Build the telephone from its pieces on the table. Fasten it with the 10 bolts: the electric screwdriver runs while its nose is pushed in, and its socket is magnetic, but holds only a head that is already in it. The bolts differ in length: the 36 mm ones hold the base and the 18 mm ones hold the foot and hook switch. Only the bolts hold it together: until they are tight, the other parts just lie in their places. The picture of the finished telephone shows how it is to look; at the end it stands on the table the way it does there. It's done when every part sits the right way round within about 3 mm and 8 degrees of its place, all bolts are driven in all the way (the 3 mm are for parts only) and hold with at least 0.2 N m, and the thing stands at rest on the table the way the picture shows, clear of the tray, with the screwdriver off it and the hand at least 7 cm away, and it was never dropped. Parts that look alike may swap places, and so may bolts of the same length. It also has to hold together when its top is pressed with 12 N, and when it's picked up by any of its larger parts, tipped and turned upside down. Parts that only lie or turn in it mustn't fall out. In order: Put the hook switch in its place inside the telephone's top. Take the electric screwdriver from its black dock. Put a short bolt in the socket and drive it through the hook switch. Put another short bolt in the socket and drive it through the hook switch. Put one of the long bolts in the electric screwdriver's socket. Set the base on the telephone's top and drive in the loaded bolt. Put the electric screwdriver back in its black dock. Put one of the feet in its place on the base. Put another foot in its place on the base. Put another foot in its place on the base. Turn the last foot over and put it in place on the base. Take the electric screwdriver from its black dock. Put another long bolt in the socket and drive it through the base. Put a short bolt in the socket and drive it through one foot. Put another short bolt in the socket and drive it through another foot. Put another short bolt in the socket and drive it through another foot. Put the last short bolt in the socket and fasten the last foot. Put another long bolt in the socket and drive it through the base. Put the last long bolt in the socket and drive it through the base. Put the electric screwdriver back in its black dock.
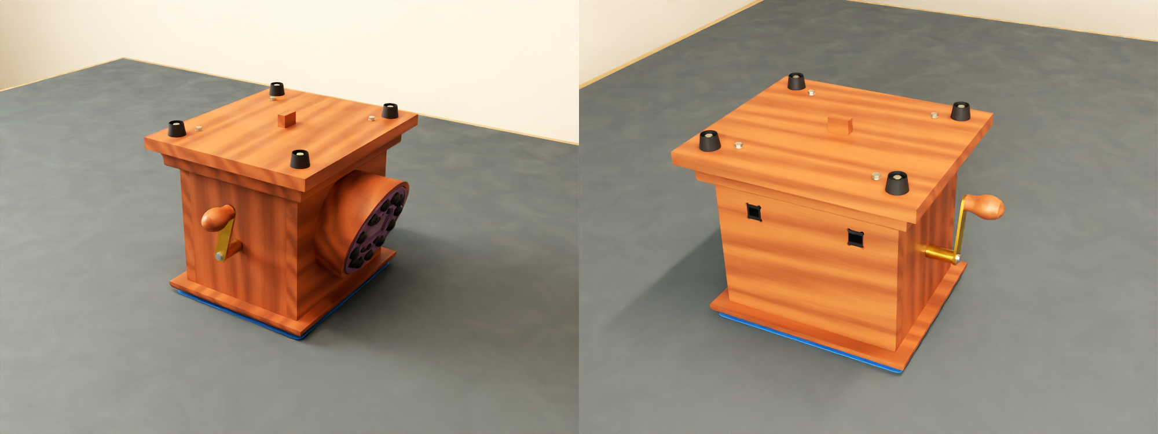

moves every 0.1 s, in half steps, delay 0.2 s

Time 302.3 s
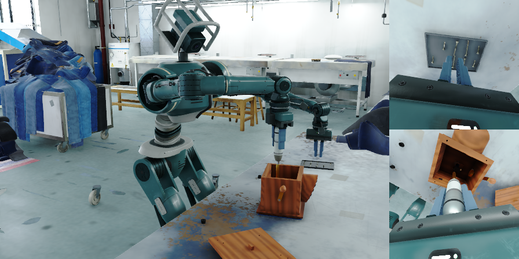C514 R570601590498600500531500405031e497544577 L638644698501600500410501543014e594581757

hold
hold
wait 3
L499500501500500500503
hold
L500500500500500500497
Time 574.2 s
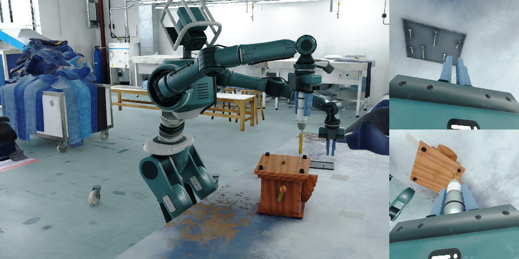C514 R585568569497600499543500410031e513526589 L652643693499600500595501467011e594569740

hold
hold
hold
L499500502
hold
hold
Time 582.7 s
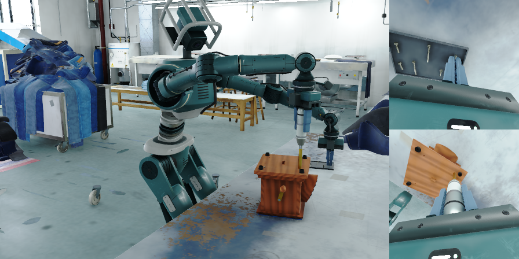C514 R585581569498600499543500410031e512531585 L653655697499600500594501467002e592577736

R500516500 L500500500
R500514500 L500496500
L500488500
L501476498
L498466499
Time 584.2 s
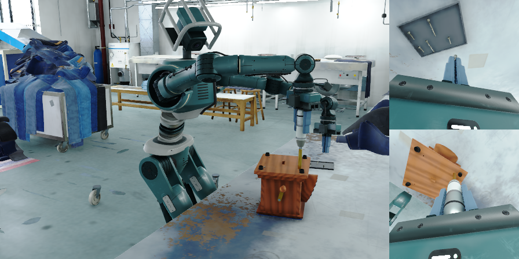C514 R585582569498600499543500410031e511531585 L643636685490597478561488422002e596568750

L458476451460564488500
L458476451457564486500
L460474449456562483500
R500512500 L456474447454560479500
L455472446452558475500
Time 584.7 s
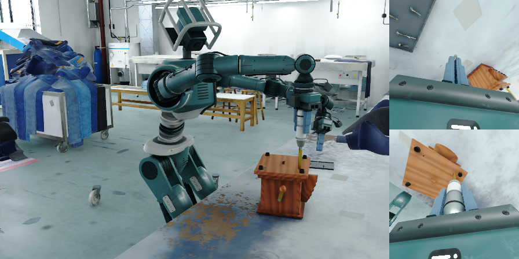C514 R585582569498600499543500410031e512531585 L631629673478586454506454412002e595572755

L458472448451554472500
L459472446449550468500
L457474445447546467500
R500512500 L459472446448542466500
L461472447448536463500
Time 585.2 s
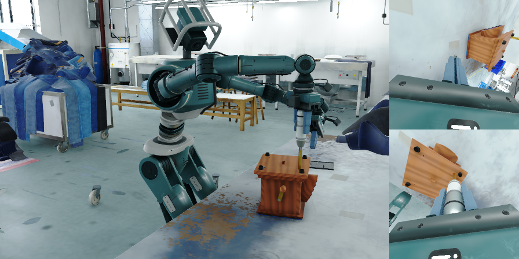C514 R585582569498600499543500410031e512531585 L619622659469567433454428449002e593580757

R498512499 L461472447446532459500
L458472448445530456500
R500512500 L456470444446526452500
L452470442443522448500
R500514500 L457468445443516448500
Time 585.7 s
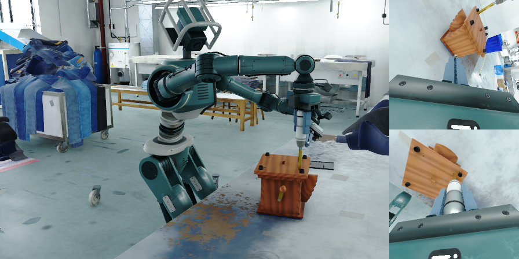C514 R585582569498600499543500410031e511531585 L608614646466542416420440503002e588590756

L461468450447512450500
L464470457454508457500
L470478466463506466500
L481486478475502476500
L487492487484502484500
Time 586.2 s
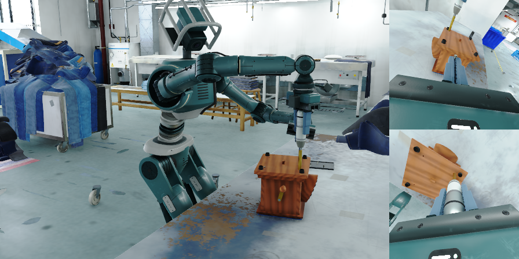C514 R585583569498600499543500410031e511531585 L597607634468515407406487531002e581603750

hold
L499500497
hold
hold
hold
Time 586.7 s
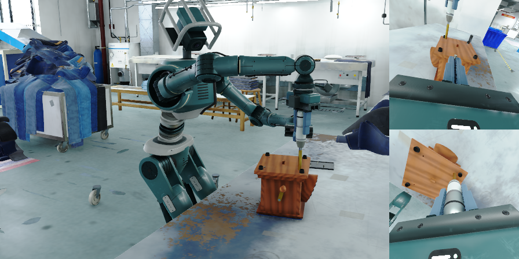C514 R585583569498600499543500410031e511531585 L595605631468509406405500532002e578607748

hold
hold
hold
R500512500
hold
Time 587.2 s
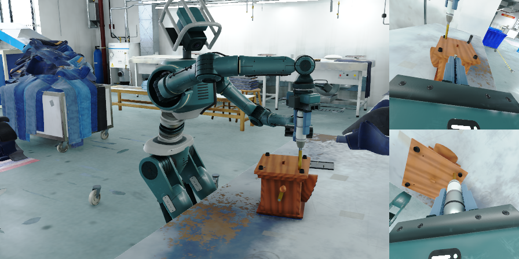C514 R585583569498600499543500410031e511531585 L595605631468509406405500533002e578607747

hold
R502512501
hold
hold
hold
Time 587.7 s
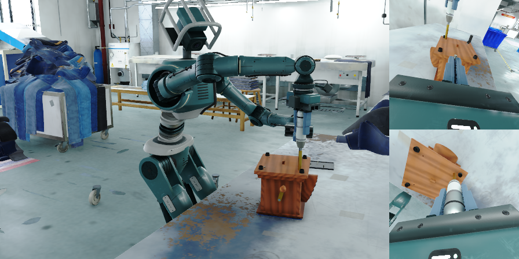C514 R585583569498600499543500410031e512531585 L595605631468509406405500533002e578607747

hold
hold
hold
hold
hold
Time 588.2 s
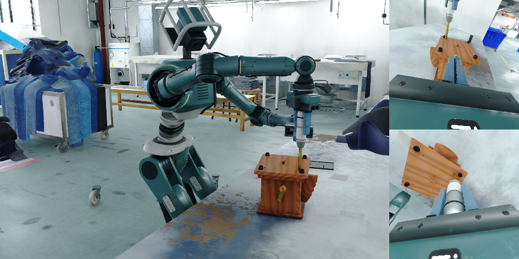C514 R585583569498600499544500410031e512531585 L595605631468509406405500533002e578607747

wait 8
R500510500
R500506500
R500500500
R500494500
R500484500
R501468503
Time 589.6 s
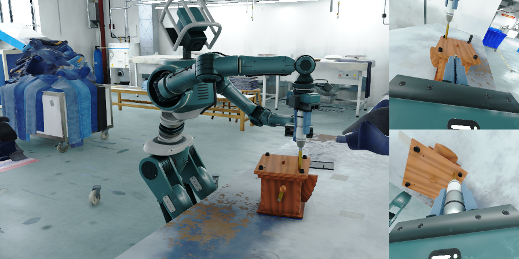C514 R585582569498600499543500410031e512531585 L595605631468509406405500533002e578607747

R501450513
R505446525
R507452543
R511458563
R513468581
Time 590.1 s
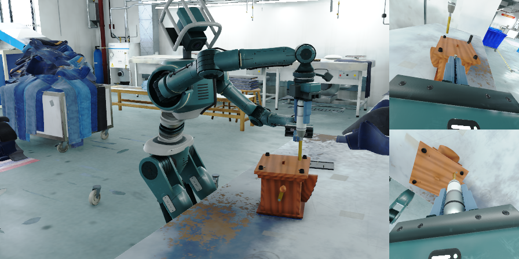C514 R586573572498600499543500410031e512528587 L595605631468509406405500533002e578606747

R517474593
R518480599
R518482603e519476529
R517482605
R517482605
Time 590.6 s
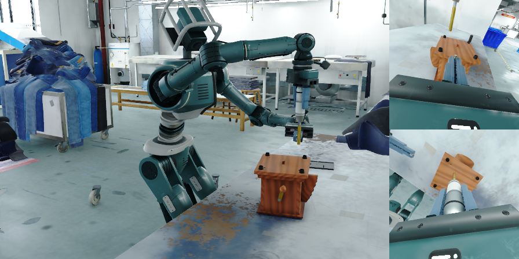C514 R590566595497600499543500410031e515522592 L595605631468509406405500533002e578607747

R514484601
R513488595
R513498581
R513506567
R511512545e516496520
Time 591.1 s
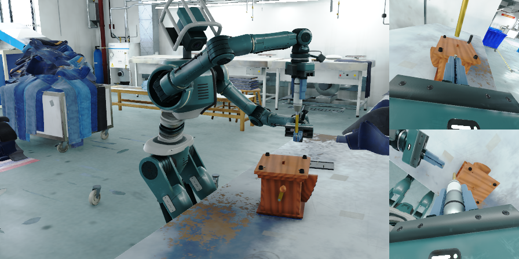C514 R594563621498600499543500410031e521517601 L595605631468509406405500533002e578606747

R506514528
R503512514
R503510507
R502506504
hold
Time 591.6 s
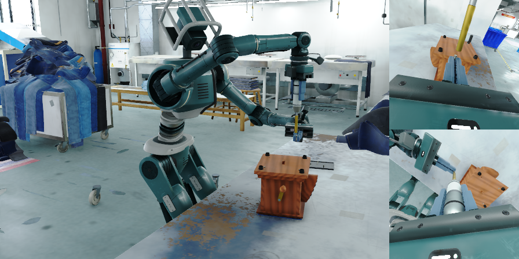C514 R596566630498600499543500410031e525517606 L595605631468509406405500533002e577606747

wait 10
R500498500
hold
hold
hold
hold
hold
hold
hold
hold
R501502498
R501510498
R501514498
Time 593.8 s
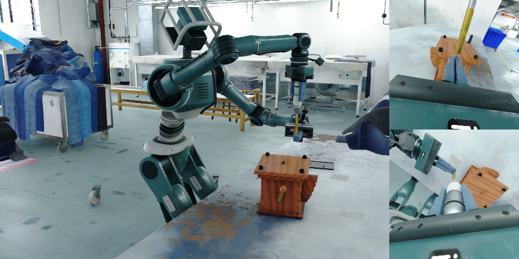C514 R596567631498600499543500410031e526517606 L595605631468509406405500533002e577606747

R501514498
R500514500
R500516500 L500494500498500499500
R500516500
hold
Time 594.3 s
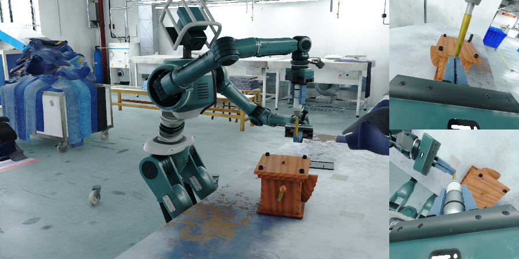C514 R596570630498600499543500410031e526519605 L595606631468510406405499532003e577606747

hold
R500508500
hold
R500506500
R500500500
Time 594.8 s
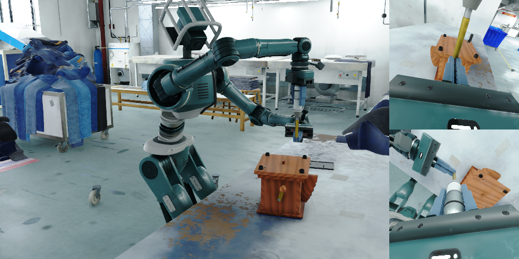C514 R596571630498600499543501410031e526519605 L595606631468510406405500533003e578606747

R498494499
R500496500
hold
hold
hold
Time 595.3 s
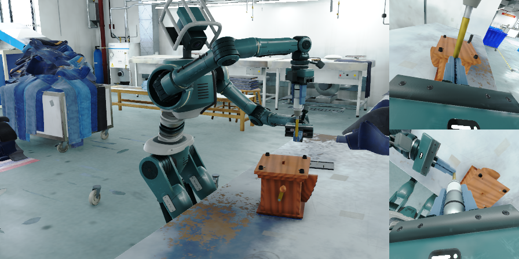C514 R596569630498600499543500410031e526519605 L595605631468510406405500532002e578606747

hold
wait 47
L498498499500500500514
L498498499500500500512
hold
hold
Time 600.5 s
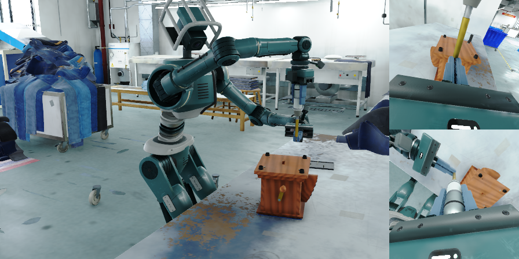C514 R596570630498600499543500410031e526519605 L595606631468510406405500533007e578606747

hold
hold
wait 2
R500496500
R500492500
R499486497
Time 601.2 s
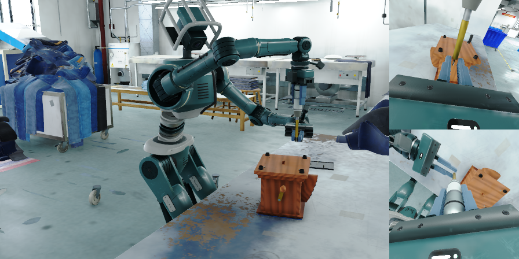C514 R596570630498600499543500410031e526519605 L595605631468509406405500532014e578606747

R498482489 L501500503
R494480472 L502500508
R491482453 L505500518503498499500
R490486436 L511502527507496500497
R487492422 L518506534516490498500
